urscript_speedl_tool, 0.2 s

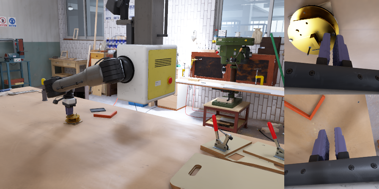R -169 296 1836, 4 100 -7, 83 0 56, 14. L -482 492 1601, 0 100 0, -66 0 75, 10. Base. Camera 557, 0 22 98, 100 -1 0

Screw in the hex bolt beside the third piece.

speedl(in_tool([0.000, 0.000, 0.000, 0.00, 0.00, 0.00]), a=5) # right
rq_move(216) # right
speedl(in_tool([0.002, 0.018, 0.000, 0.00, 0.00, -1.29]), a=5) # left
rq_move(228) # left
set_base([0.000, 0.000, 0.00])
